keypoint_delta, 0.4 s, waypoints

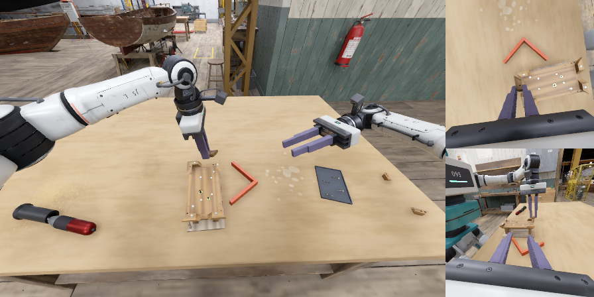R 211 334 361, -93 28 -24, -18 21 96, 42. L -57 372 378, 15 99 4, 0 4 -100, 16. Base. Camera 1261, 0 68 73, 100 0 0

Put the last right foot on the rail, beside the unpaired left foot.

R546497496507527506525552500 L521528505467501498462503486 B500500500
